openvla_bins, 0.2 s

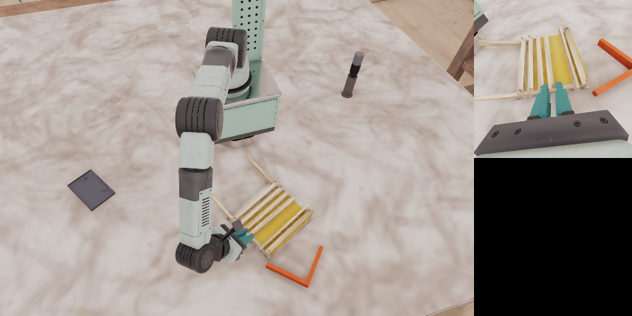R 27 229 1027, 57 -2 82, 68 58 -46, 15. Camera 1010, 0 -62 -78

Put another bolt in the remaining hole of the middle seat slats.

121 119 121 133 126 136 41
